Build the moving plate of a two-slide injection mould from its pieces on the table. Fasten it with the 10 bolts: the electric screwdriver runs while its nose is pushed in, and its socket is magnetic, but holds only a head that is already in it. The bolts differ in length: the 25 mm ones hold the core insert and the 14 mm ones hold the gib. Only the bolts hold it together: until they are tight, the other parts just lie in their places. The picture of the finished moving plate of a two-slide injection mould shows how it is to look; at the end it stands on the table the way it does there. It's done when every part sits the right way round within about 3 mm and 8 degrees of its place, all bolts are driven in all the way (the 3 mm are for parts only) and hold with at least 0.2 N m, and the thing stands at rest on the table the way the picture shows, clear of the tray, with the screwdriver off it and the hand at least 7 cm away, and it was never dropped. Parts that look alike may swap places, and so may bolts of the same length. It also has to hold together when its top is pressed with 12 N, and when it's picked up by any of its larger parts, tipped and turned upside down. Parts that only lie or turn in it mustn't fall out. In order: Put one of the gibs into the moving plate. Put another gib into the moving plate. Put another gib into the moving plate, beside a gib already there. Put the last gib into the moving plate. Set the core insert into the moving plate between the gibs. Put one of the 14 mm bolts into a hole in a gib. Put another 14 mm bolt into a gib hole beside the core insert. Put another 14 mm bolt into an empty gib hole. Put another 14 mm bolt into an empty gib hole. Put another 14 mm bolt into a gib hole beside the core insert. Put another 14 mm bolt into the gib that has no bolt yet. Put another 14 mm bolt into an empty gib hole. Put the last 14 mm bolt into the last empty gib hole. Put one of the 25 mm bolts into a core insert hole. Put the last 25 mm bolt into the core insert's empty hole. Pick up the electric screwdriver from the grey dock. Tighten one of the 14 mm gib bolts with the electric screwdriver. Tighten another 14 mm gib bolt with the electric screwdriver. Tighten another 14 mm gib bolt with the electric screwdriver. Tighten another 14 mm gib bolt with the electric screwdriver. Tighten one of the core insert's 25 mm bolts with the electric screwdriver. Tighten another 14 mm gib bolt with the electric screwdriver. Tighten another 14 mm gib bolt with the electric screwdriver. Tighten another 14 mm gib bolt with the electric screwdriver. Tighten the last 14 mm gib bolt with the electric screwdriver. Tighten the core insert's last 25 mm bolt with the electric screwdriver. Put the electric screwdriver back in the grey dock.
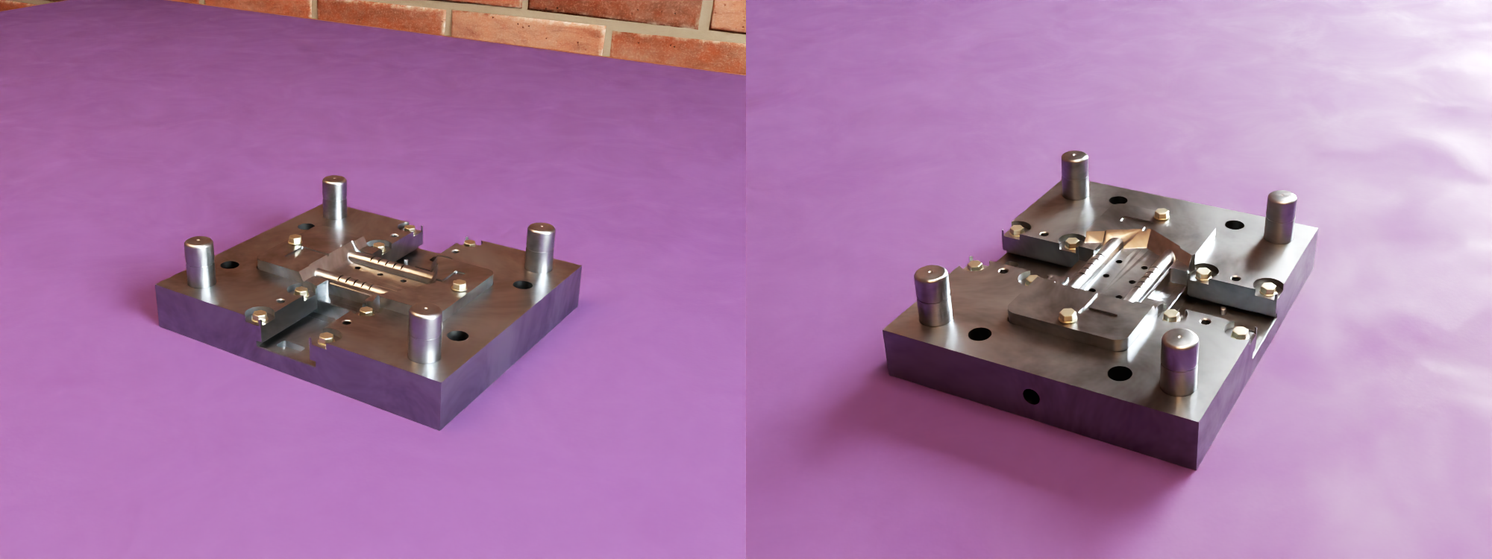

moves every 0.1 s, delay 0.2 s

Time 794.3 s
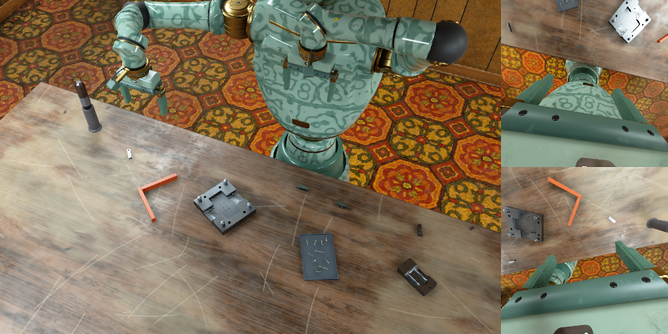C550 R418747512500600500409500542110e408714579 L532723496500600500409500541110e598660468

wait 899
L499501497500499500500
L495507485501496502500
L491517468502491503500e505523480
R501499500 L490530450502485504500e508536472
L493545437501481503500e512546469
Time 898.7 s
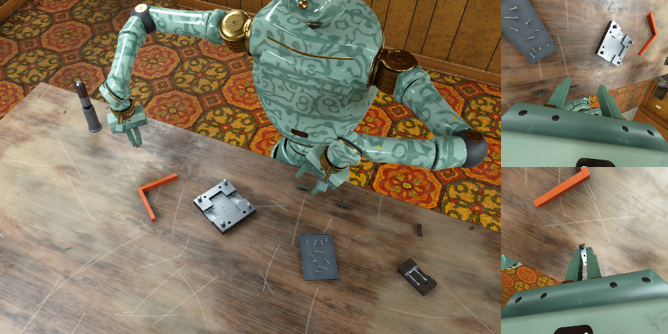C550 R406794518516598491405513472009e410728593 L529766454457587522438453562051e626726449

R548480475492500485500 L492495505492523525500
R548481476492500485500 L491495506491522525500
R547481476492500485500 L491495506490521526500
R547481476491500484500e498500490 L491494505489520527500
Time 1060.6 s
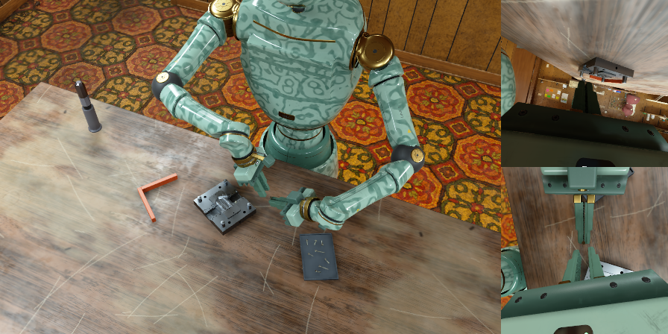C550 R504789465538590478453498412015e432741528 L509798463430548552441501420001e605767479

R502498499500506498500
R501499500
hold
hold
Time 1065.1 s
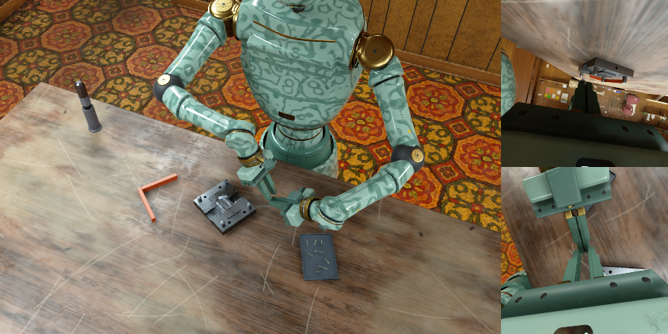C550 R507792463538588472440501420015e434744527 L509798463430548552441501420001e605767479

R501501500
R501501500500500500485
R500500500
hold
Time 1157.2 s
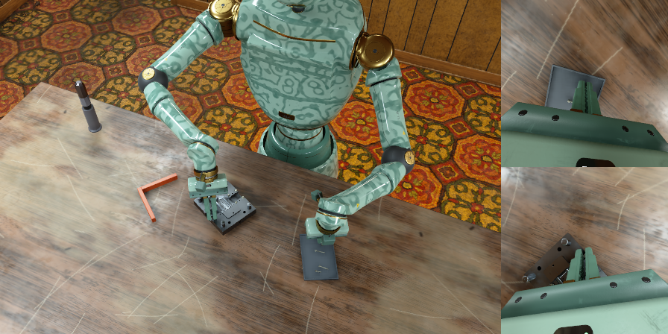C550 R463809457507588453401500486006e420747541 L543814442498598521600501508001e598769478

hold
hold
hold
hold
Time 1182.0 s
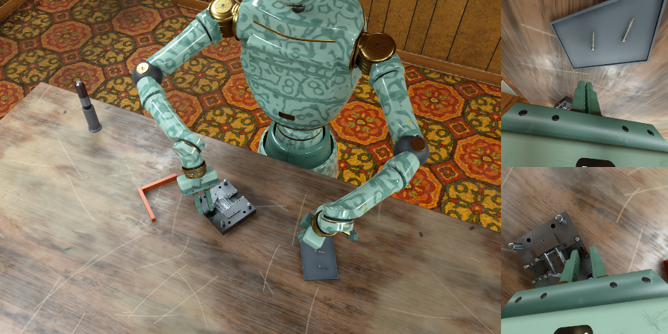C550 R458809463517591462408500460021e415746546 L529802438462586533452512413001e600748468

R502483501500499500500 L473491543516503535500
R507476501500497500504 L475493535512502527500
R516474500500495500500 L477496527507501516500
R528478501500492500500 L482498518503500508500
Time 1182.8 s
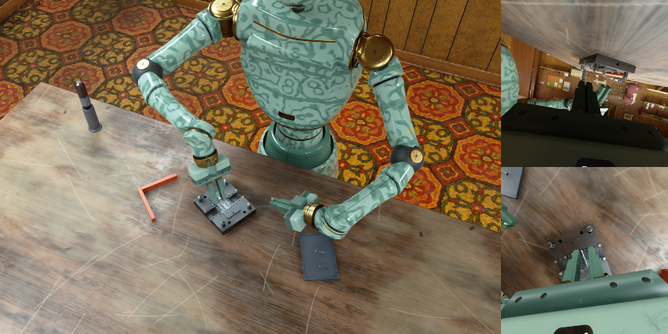C550 R472796463522591465415500447015e417740541 L509799463424535555441500419001e605769480

R547489501499485499500
R547489501499485499500
R544489501500487499500
R536491501500489499500
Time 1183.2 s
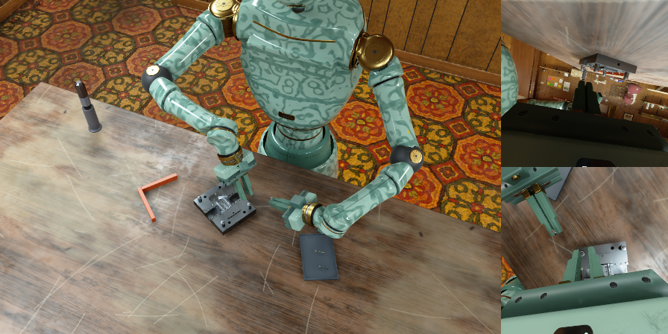C550 R492791464529591470428500430015e425739533 L509799464424535555441500419001e605769480

R524494502499492500500
R513496501499496500500
R506498501
R502499500
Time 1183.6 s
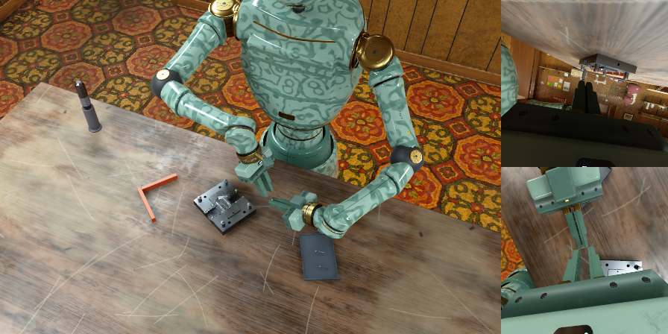C550 R505788464533591474439500421015e433738526 L509799464424535555441500419001e605769480

hold
R501499501500499500500
hold
hold
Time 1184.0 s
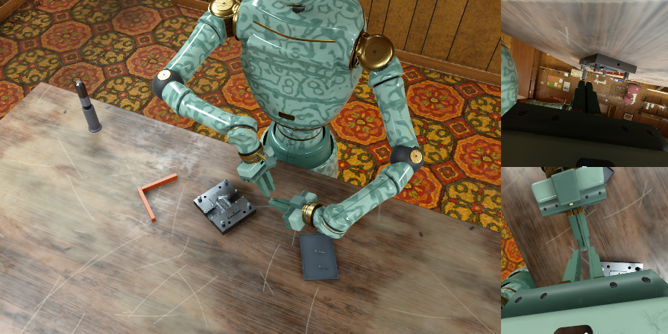C550 R506788464534591474439500421015e434738526 L509799464424535555441500419001e605769480

hold
hold
hold
hold
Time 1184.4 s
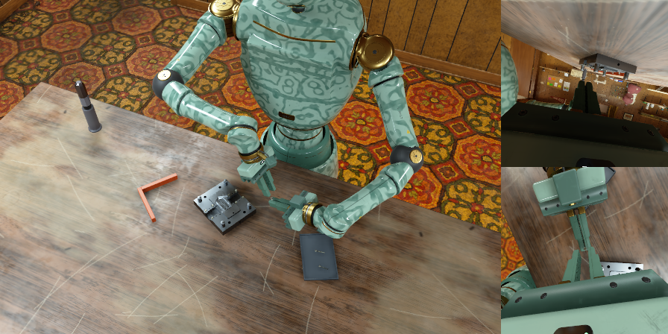C550 R506788464534591475440500420015e434738526 L509799464424535555441500419001e605769480

hold
hold
hold
hold
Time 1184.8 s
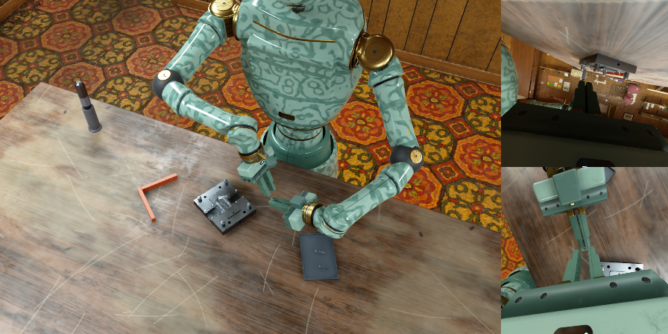C550 R506788464534591475440500420015e434738526 L509799464424535555441500419001e605769480

hold
hold
hold
hold
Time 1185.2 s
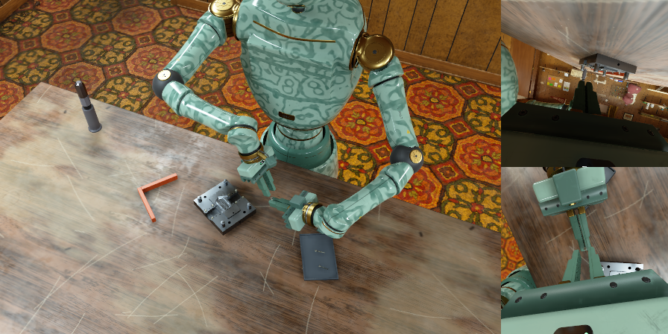C550 R506788464534591475440500420015e434738526 L509799464424535555441500419001e605769480

hold
hold
hold
hold
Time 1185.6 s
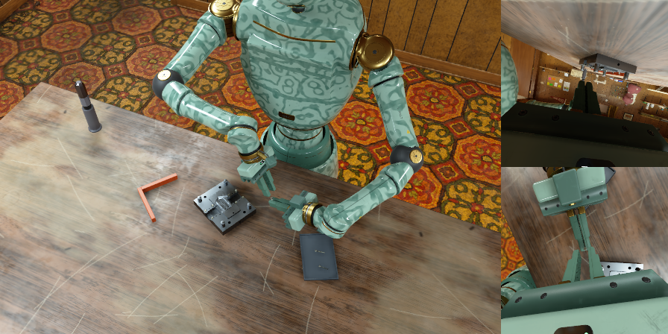C550 R506788464534591475440500420015e434738526 L509799464424535555441500419001e605769480

hold
hold
hold
hold
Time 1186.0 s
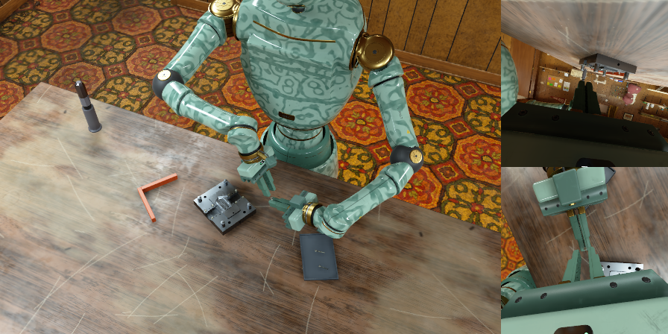C550 R506788464534591475440500420015e434738526 L509799464424535555441500419001e605769480

hold
hold
hold
hold
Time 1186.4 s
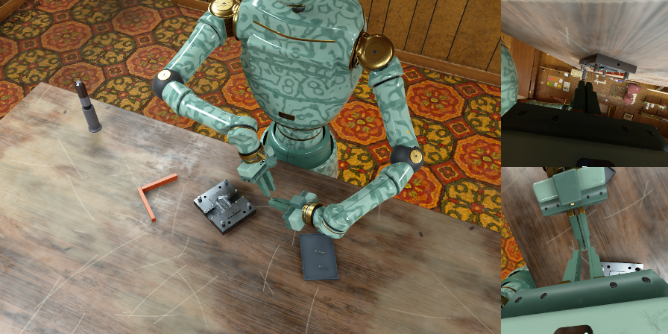C550 R506788464534591475440500420015e434738526 L509799464424535555441500419001e605769480

hold
hold
hold
hold
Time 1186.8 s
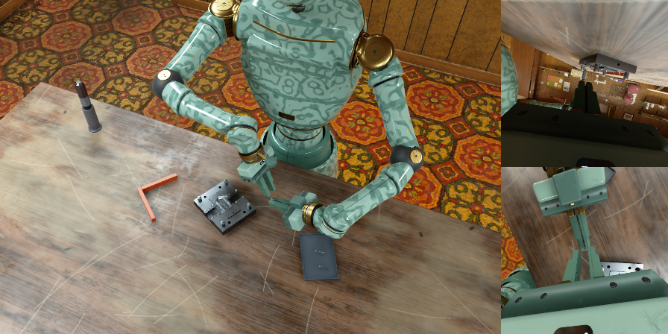C550 R506788464534591475440500420015e434738526 L509799464424535555441500419001e605769480

hold
hold
hold
hold
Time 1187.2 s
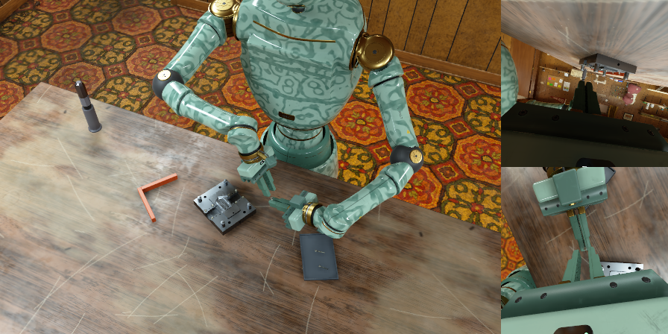C550 R506788464534591475440500420015e434738526 L509799464424535555441500419001e605769480

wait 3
R500500500
R501502499
R502504499
R504507498
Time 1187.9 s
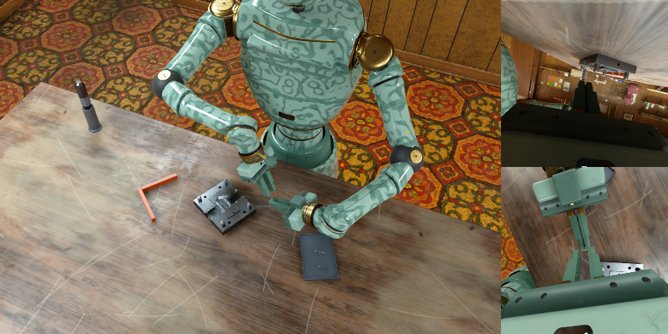C550 R506788464534591475440500420015e434738526 L509799464424535555441500419001e605769480

R505509497
R504509497
R503507498
R502504498
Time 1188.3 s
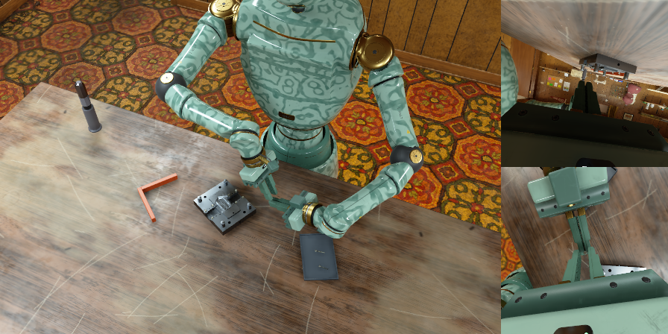C550 R508792463534591475440500420015e436741525 L509799464424535555441500419001e605769480

R502502499
R501501500
hold
hold
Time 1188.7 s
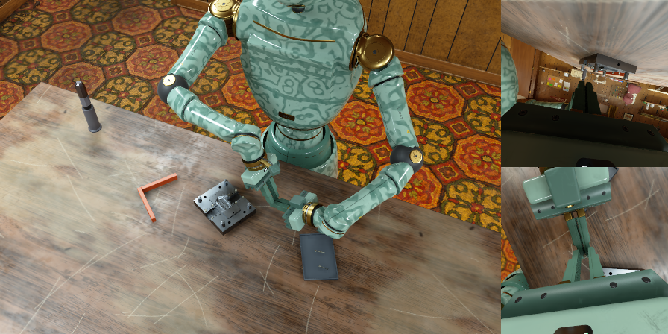C550 R509793462534591475440500420015e437741525 L509799464424535555441500419001e605769480

R500499500500500500485
hold
hold
hold
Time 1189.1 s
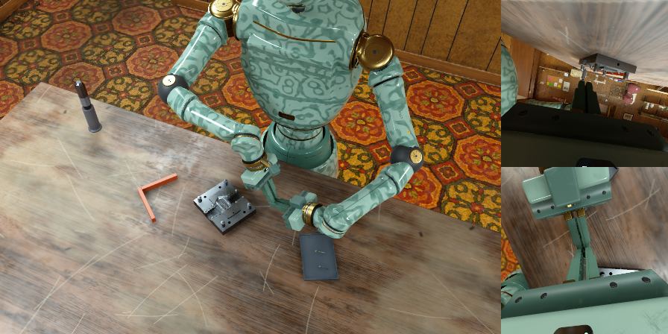C550 R509794462534591475440500420006e437742525 L509799463424535555441500419001e605769480

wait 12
L500500501500500500514
L500500501500500500507
hold
hold
L502498499
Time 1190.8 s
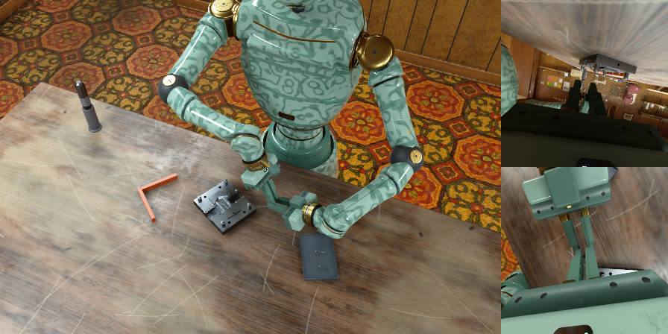C550 R509793462534591475440500420006e438742524 L509799464424535555441500419007e605769480

R500498501 L505497497
R499497501500502500500 L510496492499500498500
R498495501501504500500 L516496486498500494500
R494496501504510501500 L522498477494499487500
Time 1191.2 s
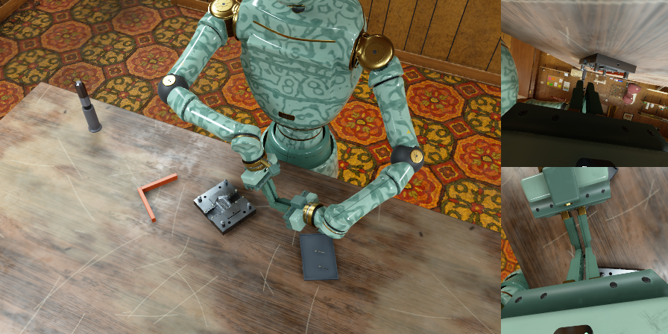C550 R509793462534591475440500420006e437741525 L510798463424535555441500419007e606768479

R489499501507518502500 L526503469489499476500
R484502500509525502500 L530507462484498467500
R481504501510530503500 L532508458481496462500
R479504500510533503500 L534508455479494461500
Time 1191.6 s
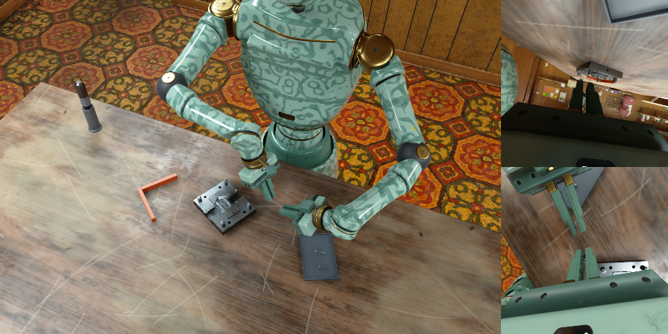C550 R506792462529592475428503430006e437738524 L519798454432553551442505418007e607761475

R479504500509534504500 L535507454477493460500
R479505500507534504500e505483496 L535506454476493461500
R479504500505534505500 L535504454476493463500
R479503500504534505500 L531507461478494469500
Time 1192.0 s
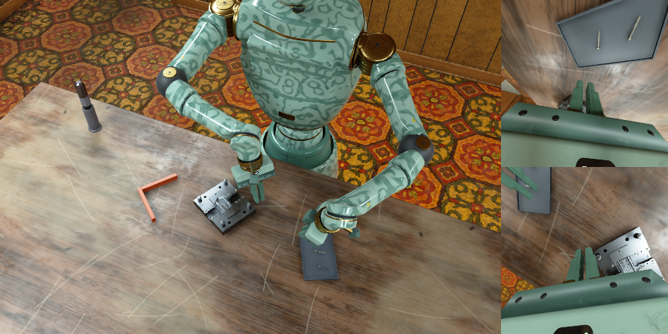C550 R497794462512597479403506477006e439731522 L536801433478595522455510411007e600744467

R479503501503534505500 L522513472483496477500
R479504501502535505500 L513515483489497486500
R480503500500534506500 L505512493495499493500
R480503500499534506500 L501508499
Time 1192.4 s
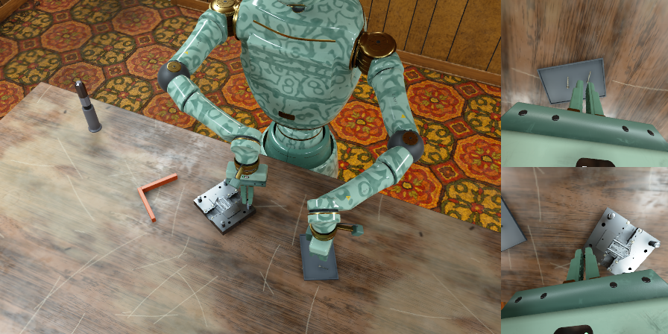C550 R489796463497598482402501520006e440727521 L547804419514599497465502406007e594741465

R479503501497534506500 L499505501
R479504501496534507500 L499503501
R479503500495534507500
R480502500493533508500
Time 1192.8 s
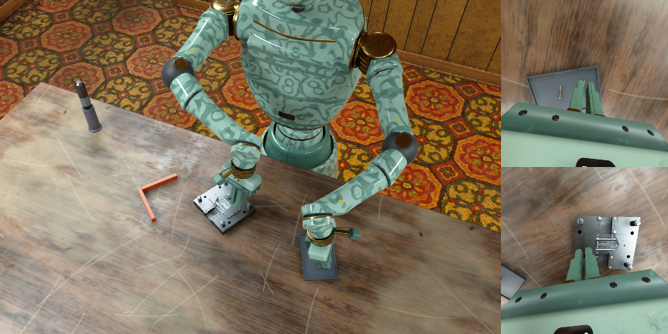C550 R480798463479597487429494570006e445722519 L548808417520598493466501406007e591743466

R481502501492532508500
R483505501493528507500
R487511501494521505500
R493513501496512503500
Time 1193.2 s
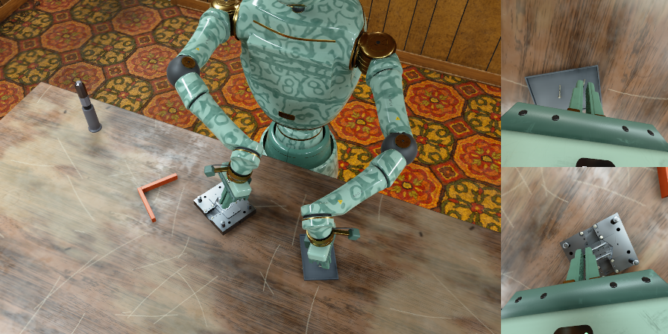C550 R472800462463593492470496595006e450720518 L548808417520598493466500406007e591743466

R497512501498505502500
R500508500
hold
hold
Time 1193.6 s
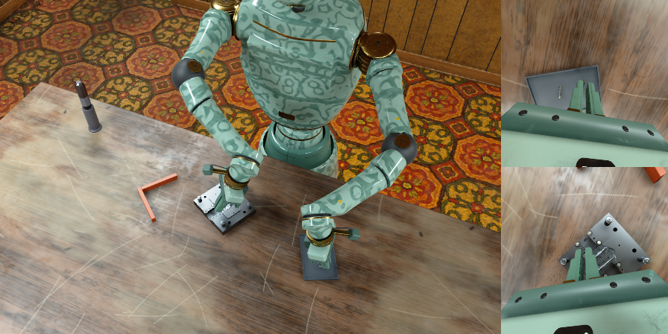C550 R469804462458591494485500599006e451722517 L548808417520598493466500406007e591743466

hold
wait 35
R500500501 L500500501
L501503501
R500502501 L501506501
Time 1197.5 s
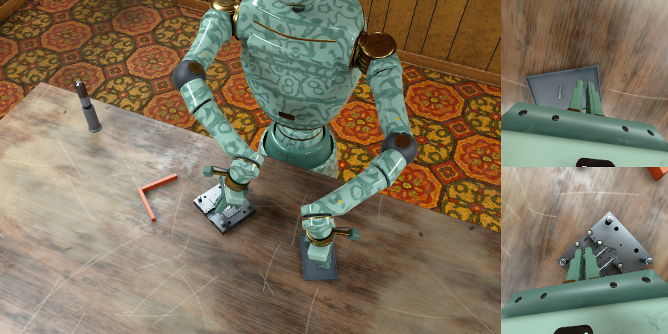C550 R469805462458590494485500599006e452723517 L548808417520598493466500406007e591743466

R500503501 L500508500499501501500
R500504501 L499510500
R499504500 L500509500
R499503500 L500507501500501500500
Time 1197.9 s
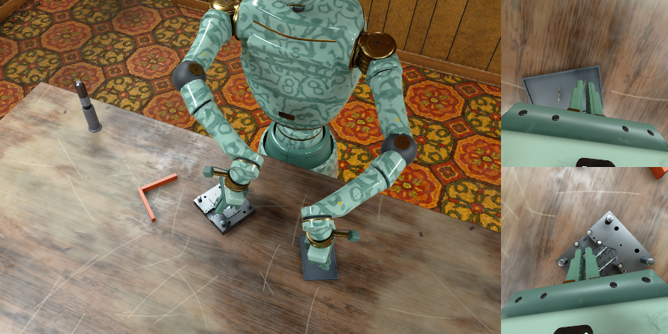C550 R469807462458590494485500599006e452724517 L548811417519598492465500406007e591744466

R500502500 L501504501
L501502501500500500500
R500500501 L500500500
R500500501
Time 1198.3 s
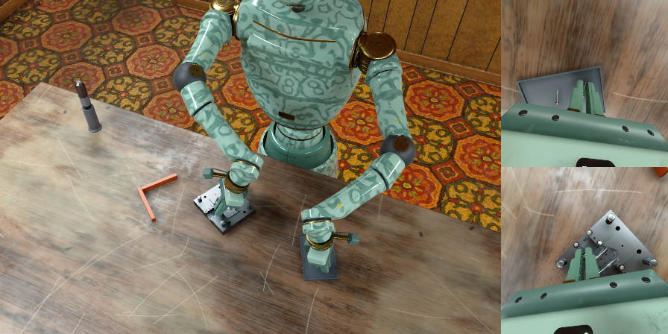C550 R469808462458590494485500599006e452725517 L548814417519598492464500407007e591746466

hold
L500500501500500500492
hold
L500500500
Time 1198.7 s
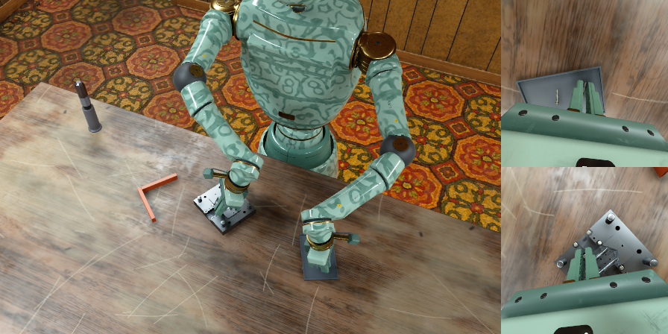C550 R469808462458590494485500599006e452725517 L548814417519598492464500407007e591746466

R500500500
hold
hold
R500500501
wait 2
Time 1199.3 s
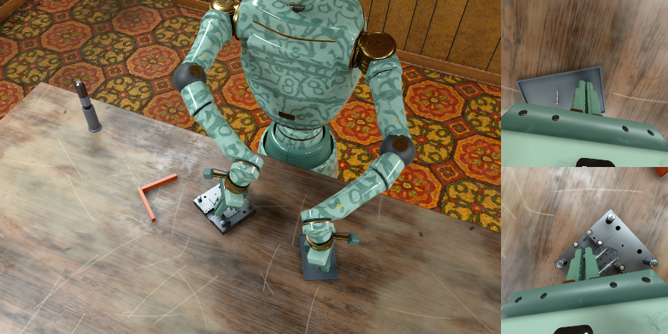C550 R469808462458590494485500599006e452725517 L548814417519598493464500407001e590746466

R500500500
hold
hold
R501500501
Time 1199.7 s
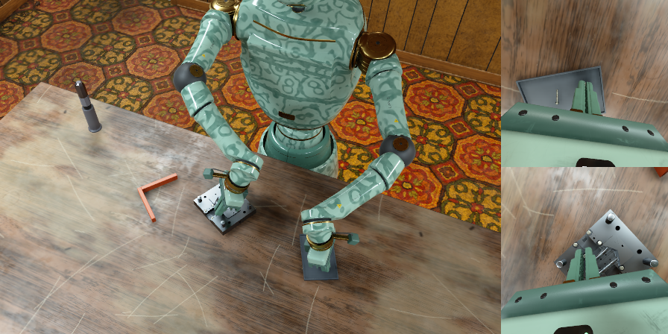C550 R469809462458590494485500599006e452725517 L548814417519598493464500407001e590746466

hold
R500500500
hold
hold
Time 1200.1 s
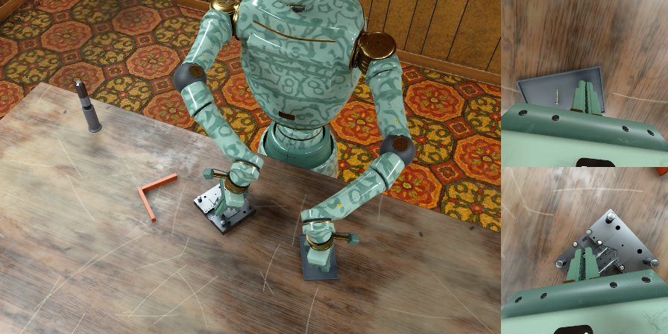C550 R469809462458590494485500599006e452725517 L548814417519598493464500407001e590746466

hold
hold
hold
hold
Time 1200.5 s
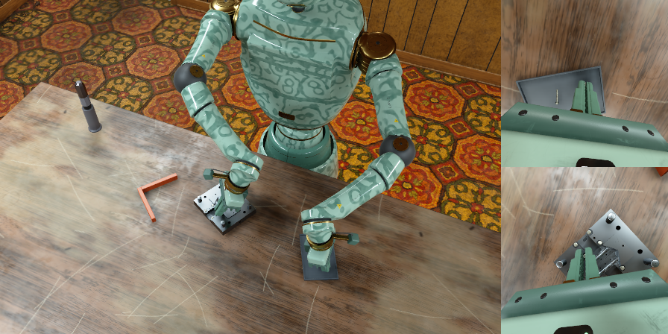C550 R469809462458590494485500599006e452725517 L548814417519598493464500407001e591746466

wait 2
R500500501 L500497500
R500501501 L500493500
R500502500 L500483501500500501500
L498475504500500503500
L492475512503499510500
